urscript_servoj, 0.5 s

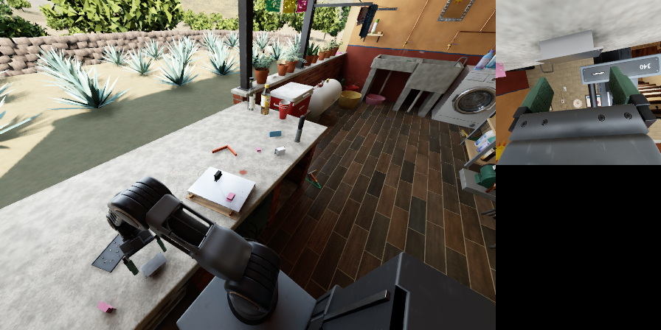R joints -17 56 83 17 93 14, 413 165 64, -81 6 -59, -7 -100 0, 94. Torso joints 458. Base. Head -50 42. Camera -6 102 733, 48 -57 -67, -77 -64 0
servoj([-0.2976, 0.9860, 1.4423, 0.2938, 1.6203, 0.2387])
rq_move(0)
set_torso([0.458])
set_base([0.000, 0.000, 0.0000])
set_head([-0.8735, 0.7328])

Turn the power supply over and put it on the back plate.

servoj([-0.3084, 1.0629, 1.4090, 0.2882, 1.5797, 0.2221])
set_head([-0.8715, 0.7340])
